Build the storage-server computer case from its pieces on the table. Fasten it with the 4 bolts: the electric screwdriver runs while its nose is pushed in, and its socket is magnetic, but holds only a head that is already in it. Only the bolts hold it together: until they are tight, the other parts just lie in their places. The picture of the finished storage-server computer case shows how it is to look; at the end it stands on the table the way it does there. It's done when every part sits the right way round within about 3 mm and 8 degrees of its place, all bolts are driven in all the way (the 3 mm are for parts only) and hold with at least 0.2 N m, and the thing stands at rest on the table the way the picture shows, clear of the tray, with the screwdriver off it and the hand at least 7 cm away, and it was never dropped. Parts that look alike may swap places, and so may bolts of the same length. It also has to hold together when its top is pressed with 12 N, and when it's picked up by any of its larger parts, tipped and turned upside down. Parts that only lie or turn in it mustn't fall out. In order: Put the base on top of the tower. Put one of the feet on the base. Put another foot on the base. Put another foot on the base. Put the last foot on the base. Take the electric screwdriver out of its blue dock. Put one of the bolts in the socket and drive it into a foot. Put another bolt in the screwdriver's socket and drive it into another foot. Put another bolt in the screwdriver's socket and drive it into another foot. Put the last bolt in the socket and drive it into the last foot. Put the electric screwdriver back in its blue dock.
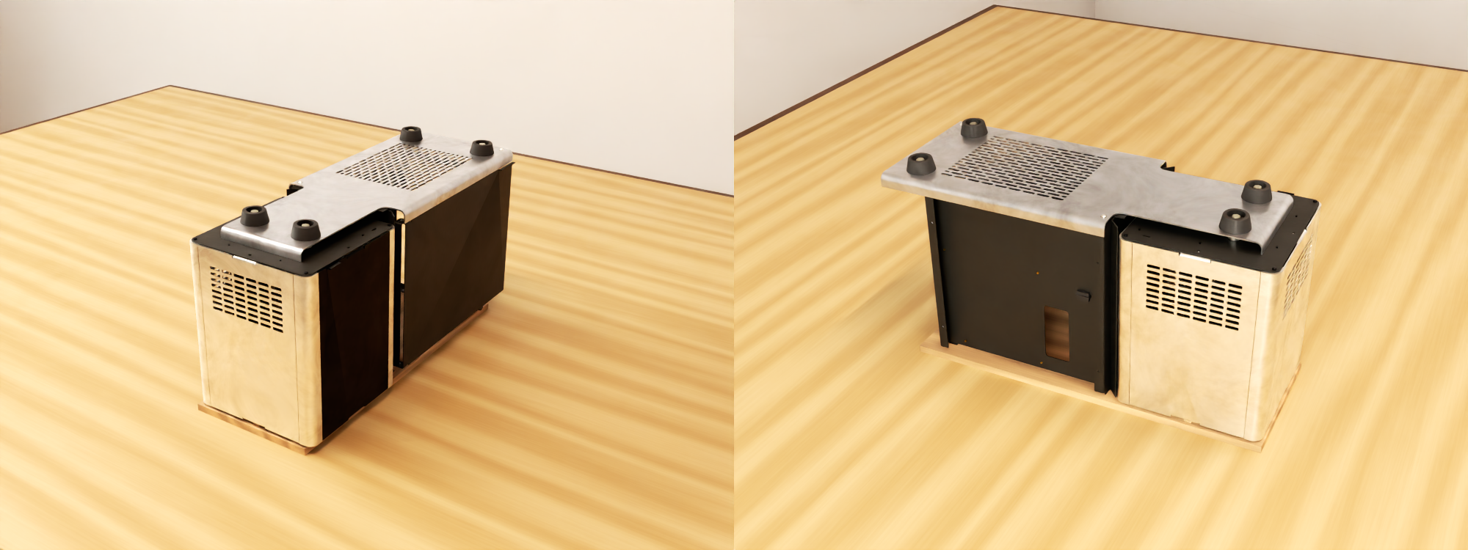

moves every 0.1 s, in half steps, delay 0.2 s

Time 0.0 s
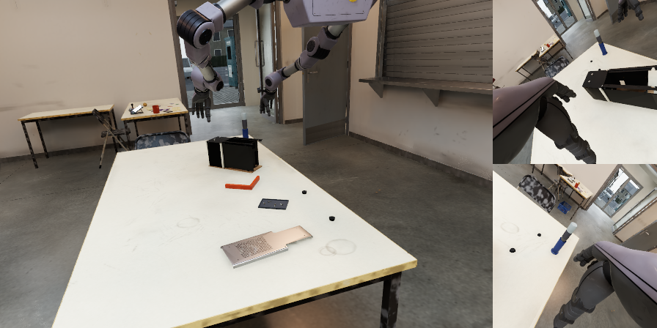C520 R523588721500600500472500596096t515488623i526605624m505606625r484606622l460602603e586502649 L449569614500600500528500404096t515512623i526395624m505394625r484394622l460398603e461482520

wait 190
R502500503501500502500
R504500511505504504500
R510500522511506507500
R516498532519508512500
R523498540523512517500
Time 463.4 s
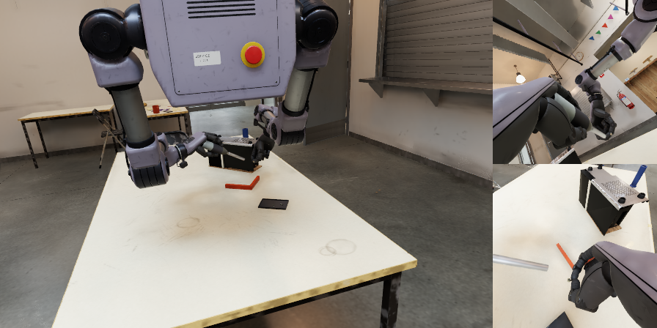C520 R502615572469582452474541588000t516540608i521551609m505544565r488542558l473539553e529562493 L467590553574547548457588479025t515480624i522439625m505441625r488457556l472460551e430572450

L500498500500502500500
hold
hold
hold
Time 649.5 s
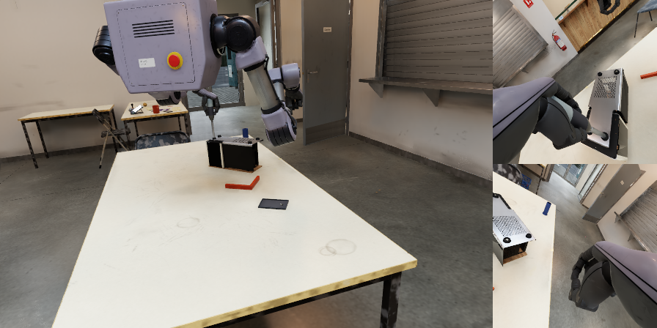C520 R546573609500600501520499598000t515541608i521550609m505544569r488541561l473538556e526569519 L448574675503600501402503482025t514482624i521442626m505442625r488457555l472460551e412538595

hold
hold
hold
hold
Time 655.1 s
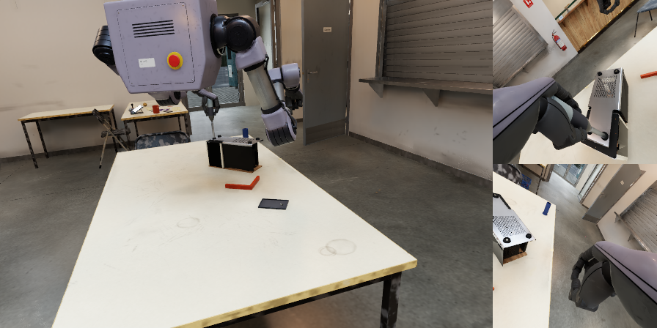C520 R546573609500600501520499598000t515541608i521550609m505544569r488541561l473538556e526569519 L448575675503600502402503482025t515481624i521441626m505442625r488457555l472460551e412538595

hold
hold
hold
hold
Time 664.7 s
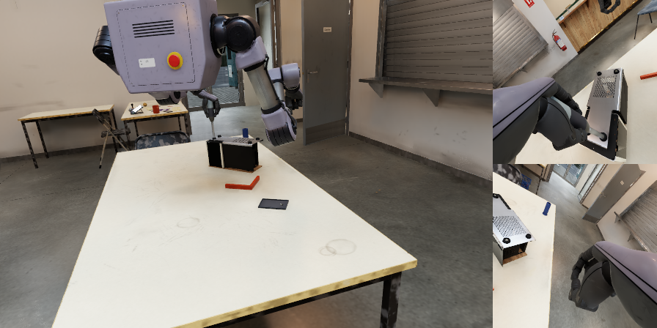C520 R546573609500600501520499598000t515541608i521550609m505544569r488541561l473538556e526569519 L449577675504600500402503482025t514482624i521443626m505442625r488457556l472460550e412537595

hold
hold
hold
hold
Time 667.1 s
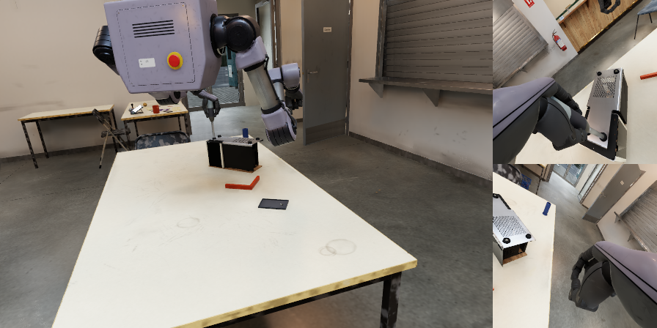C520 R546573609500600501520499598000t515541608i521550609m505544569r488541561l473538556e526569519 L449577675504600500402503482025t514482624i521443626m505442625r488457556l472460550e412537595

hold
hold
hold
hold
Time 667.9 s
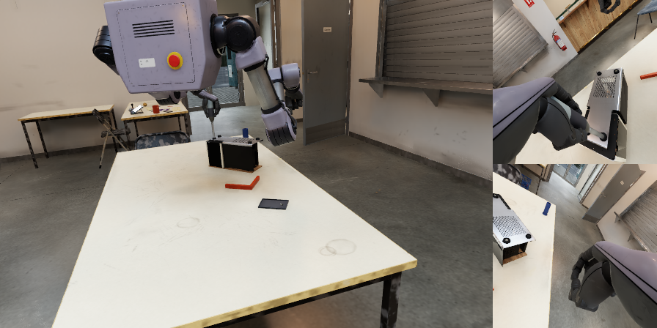C520 R546573609500600501520499598000t515541608i521550609m505544569r488541561l473538556e526569519 L449577675504600500402503482025t514482624i521443626m505442625r488457556l472460550e412537595

hold
hold
hold
hold
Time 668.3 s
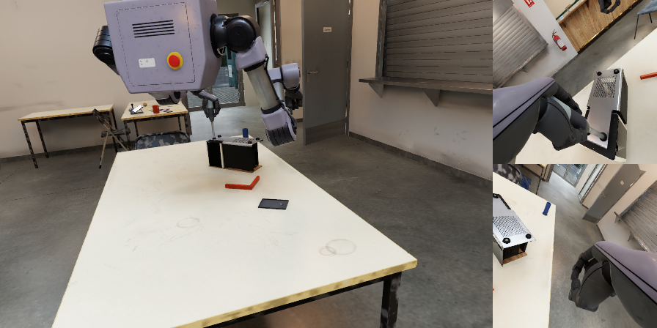C520 R546573609500600501520499598000t515541608i521550609m505544569r488541561l473538556e526569519 L449577675504600500402503482025t514482624i521443626m505442625r488457556l472460550e412537595

hold
hold
hold
hold
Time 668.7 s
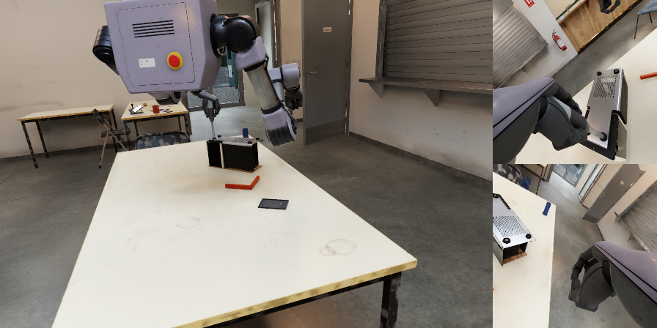C520 R546573609500600501520499598000t515541608i521550609m505544569r488541561l473538556e526569519 L449577675504600500402503482025t514482624i521443626m505442625r488457556l472460550e412537595

hold
hold
hold
hold
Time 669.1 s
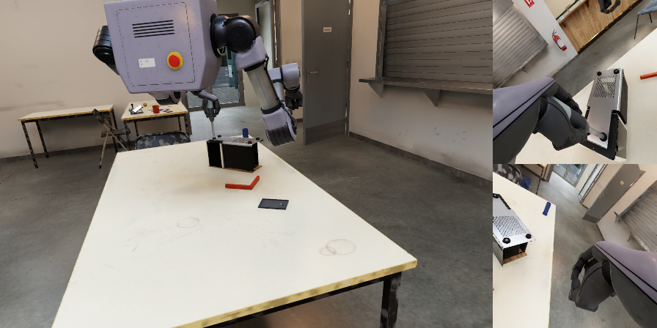C520 R546573609500600501520499598000t515541608i521550609m505544569r488541561l473538556e526569519 L449577675504600500402503482025t514482624i521443626m505442625r488457556l472460550e412537595

hold
hold
hold
hold
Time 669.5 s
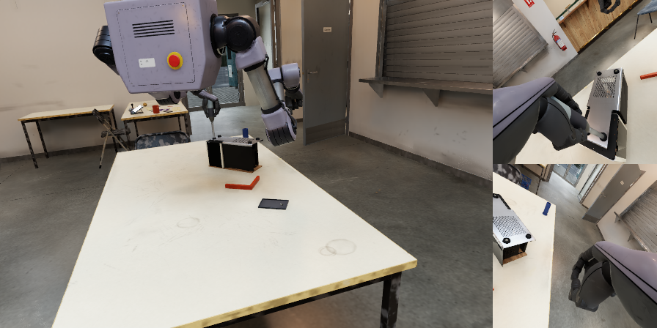C520 R546573609500600501520499598000t515541608i521550609m505544569r488541561l473538556e526569519 L449577675504600500402503482025t514482624i521443626m505442625r488457556l472460550e412537595

hold
hold
hold
hold
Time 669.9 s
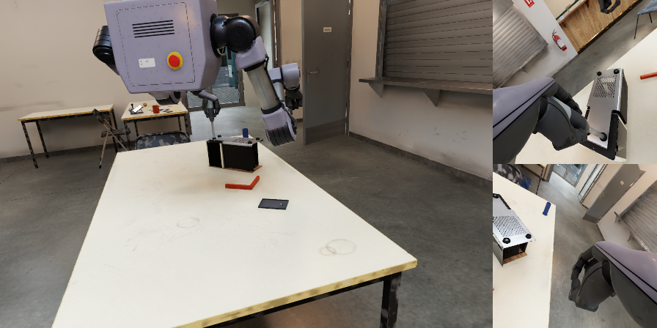C520 R546573609500600501520499598000t515541608i521550609m505544569r488541561l473538556e526569519 L449577675504600500402503482025t514482624i521443626m505442625r488457556l472460550e412537595

hold
R500502496500498500500r500500501 L499514494
R498504489500492500500t500499500i500502500m500500501r500499502l500500501 L499506494
R495510480500486500500t500495501i500506501m500500504r500499504l500499503 L499494494
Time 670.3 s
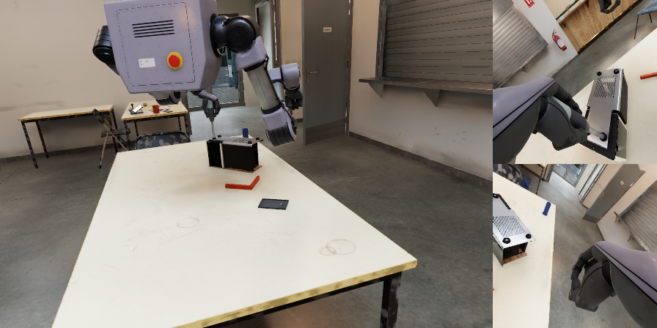C520 R546573609500600501520499598000t515541608i521550609m505544569r488541561l473538556e526569519 L449577675504600500402503482025t514482624i521443626m505442625r488457556l472460550e412537595

R491524468500476500500t500493501i501508501m500500505r500499504l500499504 L500478496t507455483m500519489
R489536460500468500500r500500503 L497464495497498499500
R489542458500462500500t500497500 L490452494499492498500
R490542462501462502500 L480460493500486500500
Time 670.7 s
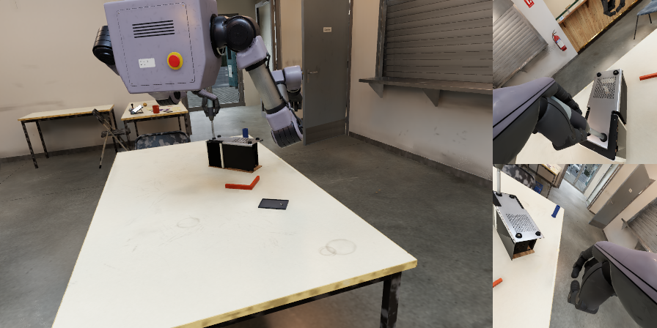C520 R545577604500600501507499600000t515536609i522557609m505544574r489540565l473537559e530568512 L448575675504600499402503482025t514482624i521443626m505442625r488457556l472460550e412538595

R487542461501464502500 L468476484498480501500
R486542460499464503500 L462484478498478501500
R486546460498462501500 L457488477499478503500
R489546460500462500500 L458490478499478503500
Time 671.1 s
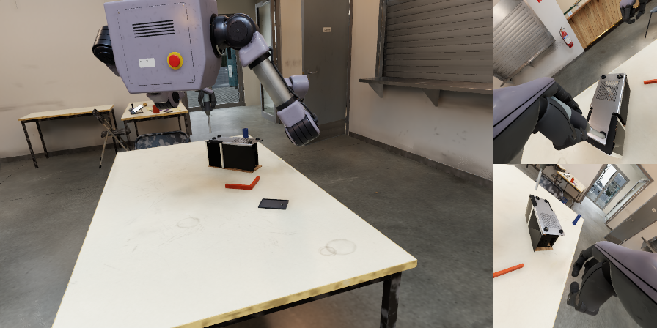C520 R542585596500600501480499598002t515535608i522559610m505544574r489540566l473537560e541563497 L444567672504600499405504470025t515482624i521443626m505442625r488457556l472460550e411541593

R488544463501464502500 L456492479498478501500
R487544461501464502500 L453492479500478500500
R487542461500464500500 L455492478500478500500
R487544461500464500500 L455492478499476503500t506455482
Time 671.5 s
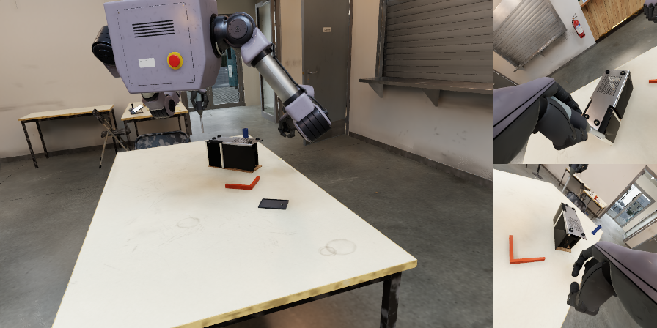C520 R539595587500600501454499589002t515534608i522559610m505544574r489540566l473537560e547557487 L434565667503600500411503455025t515482624i521443626m505442625r488457556l472460550e406549587

R485544462500464500500 L457494477499476503500
R486542464500464500500 L458496476498478501500
R486542464499464503500 L456496475498478501500
R488544463498464501500 L454494476500478500500
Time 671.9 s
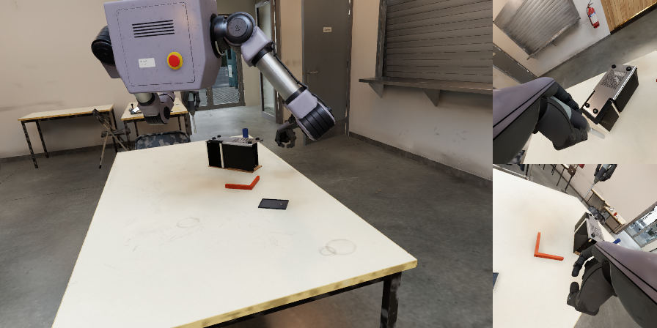C520 R536604579500600501433500574002t515535608i522559610m505544574r489540566l473537560e549554482 L425564662503600500420502441025t515482624i521443626m505442625r488457556l472460550e401555581

R487542466500464500500 L459492477500478500500
R486542464500464500500 L458492478499478503500
R488542463500464500500 L458492478499478503500
R489542465500464500500 L457492477498478501500
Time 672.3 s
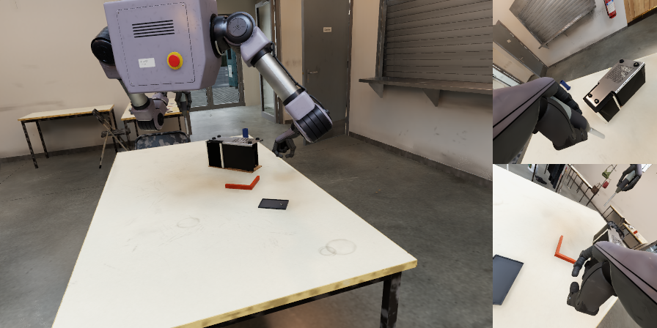C520 R533613572500600501415499553002t515535608i522559610m505544574r489540566l473537560e547555481 L415563657502600501431502428025t515482624i521443626m505442625r488457556l472460550e395560576

R487542466498464501500 L458494476498478501500
R487542466498462501500 L457496477498478501500t505455482
R488542463499462498500 L457496477500478500500
R486544464499464498500 L455496478499476503500
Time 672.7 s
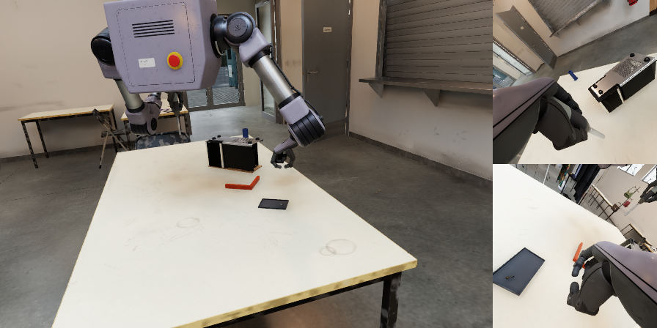C520 R531621565499600501405499532002t515534608i522559610m505544574r489540566l473537560e542559482 L407562653502600500442501419025t515482624i521443626m505442625r488457556l472460550e388563571

R486544464500464500500 L457494477499478503500
R489544465500464500500 L458492478498478501500
R488544463499464498500 L458492478498478501500
R485546462497464499500 L458490478498476501500
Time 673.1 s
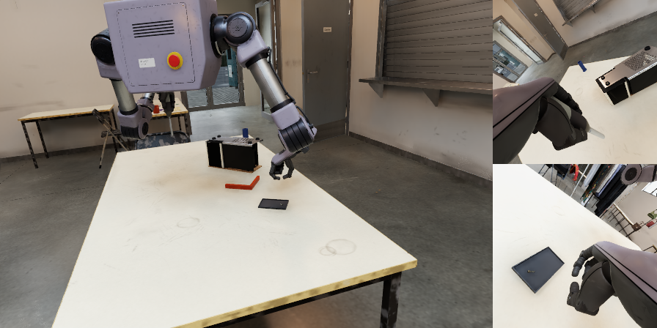C520 R528630557499600501400499506002t515534608i522559610m505544574r489540566l473537560e534564483 L398561648501600501456501410025t514482624i521443626m505442625r488457556l472460550e380565566

R485544462498464501500 L460492479500476500500
R487538466500466500500 L463494480500480500500
R490530471499474498500 L471496482498486501500
R494520482499484498500 L481496488498490501500
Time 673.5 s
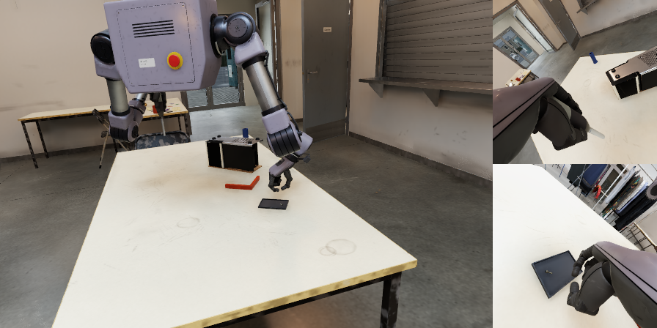C520 R525641548499600500403499476002t515534608i522559610m505544574r489540566l473537560e525568485 L388560643501600500474501403025t514482624i521443626m505442625r488457556l472460550e371566562

R499508494 L494496497
R500502500500498500500
R500500500
hold
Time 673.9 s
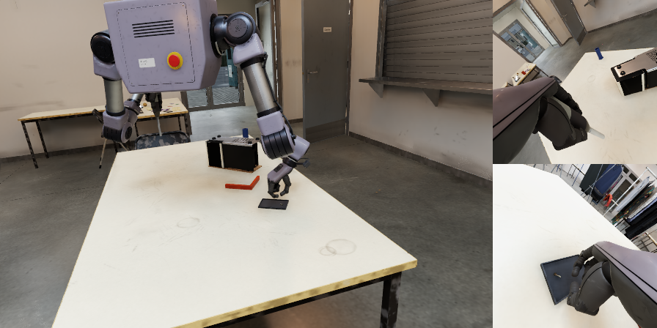C520 R524644545499600500406500466002t515534608i522559610m505544574r489540566l473537560e520569486 L385559641500600500480500402025t514482624i521443626m505442625r488457556l472460550e365566559

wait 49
R501502497
R503508485498498497500
R503516473499496494500
R500526472499496494500 L497498499
